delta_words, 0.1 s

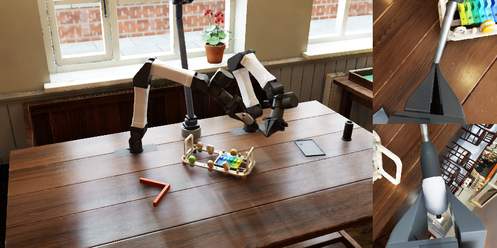R 251 732 1542, 71 47 -53, 66 -70 26, 34. L 354 842 1605, -26 69 -68, -74 31 60, 1. Camera 952, 0 44 90, 100 1 0

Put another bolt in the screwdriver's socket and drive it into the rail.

R left 1 down 1 away 1 tipaway 0 close 10 L left 1 down 2 away 1 cw 1 tipleft 1 close 1
